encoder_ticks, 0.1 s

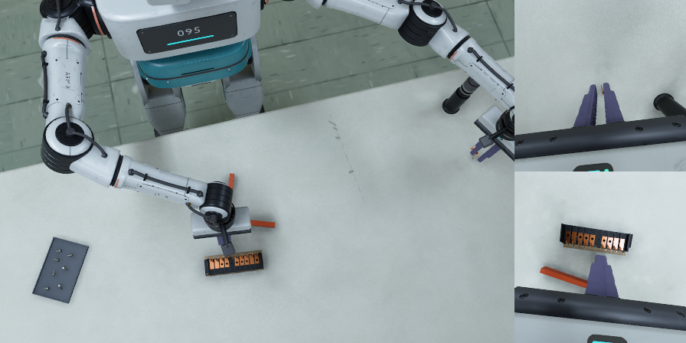R joints 101 7 -117 78 94 -64 -104, 547 -24 57, 21 -2 -98, -11 -99 0, 0. L joints 67 64 -57 38 74 -87 -92, 460 676 53, 4 1 -100, -90 -44 -4, 14. Torso joints 306. Base. Camera 727 7 1278, -27 7 -96, 22 97 1
3193,2130,716,2935,3117,1317,868,0,2810,2771,1400,2475,2895,1057,996,14,306,0,0,2048

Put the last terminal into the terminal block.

3193,2130,716,2935,3117,1316,868,0,2807,2769,1401,2471,2896,1061,993,14,306,0,0,2048
